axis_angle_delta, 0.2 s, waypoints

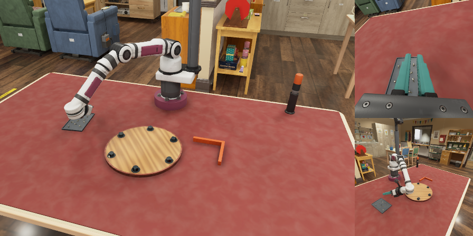R 289 -304 88, -82 -36 -45, -21 91 -34, 12. Camera 1225 368 724, -81 -22 -54, -27 96 1

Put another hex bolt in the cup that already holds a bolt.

position: -0.9 -1.2 -0.4; rotation: 0.61 0.65 0.45 9.8
